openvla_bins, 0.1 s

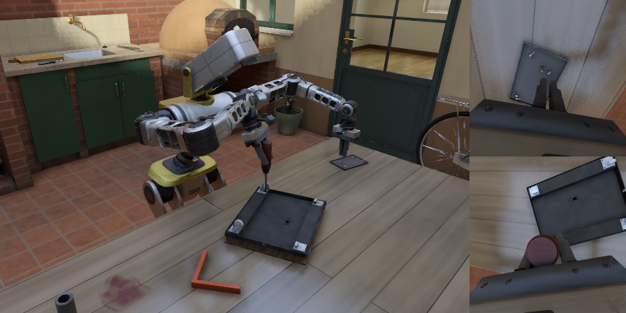R 112 7 1296, 40 88 25, -46 43 -78, 35. L 488 -16 1678, -1 90 43, -64 -33 69, 7. Base. Camera 748, 1 -90 -43

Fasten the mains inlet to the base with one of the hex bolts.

128 128 129 126 127 129 58 128 130 129 128 130 129 20 128 128 128
